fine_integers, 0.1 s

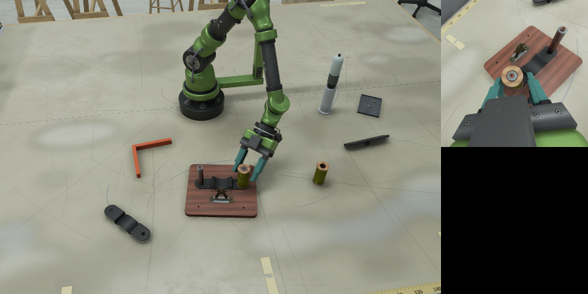R 397 83 819, 50 -50 -71, -70 -71 0, 52. Camera 1078 -95 1652, -69 11 -72, 15 99 0
39684,8350,81893,24603,-10138,10194,5247

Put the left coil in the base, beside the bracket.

38887,9082,83793,24598,-10130,10199,5247
